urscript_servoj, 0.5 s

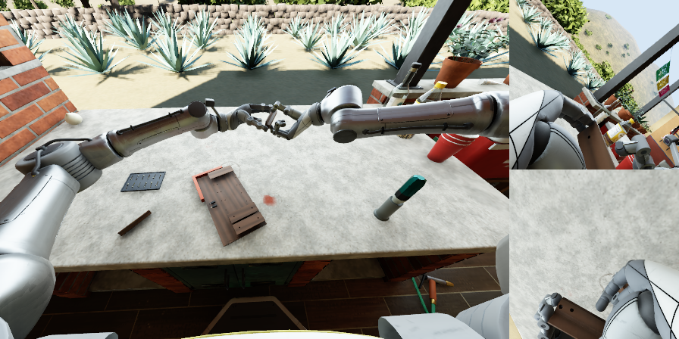R joints 85 72 -89 123 73 -18 -158, 669 -83 246, 49 87 5, 2 5 -100, 30, tips 14 19 122, 16 83 124, 7 47 80, -11 44 71. L joints 66 44 -59 97 134 -14 33, 670 -76 246, -35 -93 -5, -94 35 0, 99, tips 9 7 134, 26 -109 136, 7 -108 136, -11 -46 60. Torso joints 606. Base. Camera 137 -4 545, 69 -3 -72, -4 -100 0
servoj([1.4908, 1.2520, -1.5603, 2.1499, 1.2771, -0.3075, -2.7491]) # right
rq_move(182) # right
set_thumb([0.014, 0.019, 0.122]) # right
set_index([0.016, 0.083, 0.124]) # right
set_middle([0.007, 0.047, 0.080]) # right
set_ring([-0.011, 0.044, 0.071]) # right
servoj([1.1562, 0.7753, -1.0264, 1.6896, 2.3387, -0.2458, 0.5694]) # left
rq_move(11) # left
set_thumb([0.009, 0.007, 0.134]) # left
set_index([0.026, -0.109, 0.136]) # left
set_middle([0.007, -0.108, 0.136]) # left
set_ring([-0.011, -0.046, 0.060]) # left
set_torso([0.606])
set_base([0.000, 0.000, 0.0000])

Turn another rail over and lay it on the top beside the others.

set_thumb([0.015, 0.019, 0.122]) # right
set_ring([-0.011, 0.043, 0.070]) # right
rq_move(47) # left
set_thumb([0.005, -0.007, 0.136]) # left
set_index([0.026, -0.104, 0.137]) # left
set_middle([0.007, -0.100, 0.136]) # left
set_base([0.000, 0.000, -0.0002])
